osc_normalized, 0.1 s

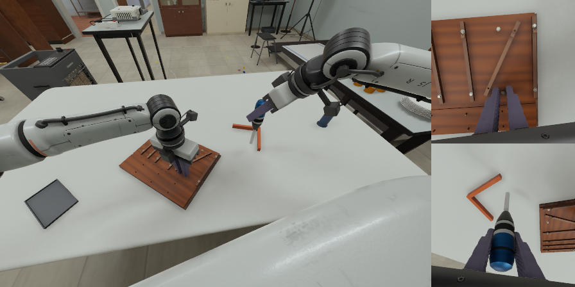R 460 -285 182, 51 18 -84, -33 95 0, 37. L 418 -5 37, 0 0 -100, -71 -70 0, 14. Base. Head -20 50. Camera 143 -26 492, 60 -22 -77, -34 -94 0

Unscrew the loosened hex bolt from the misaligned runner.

[0.000, 0.000, 0.000, 0.000, 0.000, 0.000, 0.57, 0.000, 0.000, 0.000, 0.000, 0.000, 0.000, 1.00, 0.000, 0.000, 0.000, 0.000, 0.000]
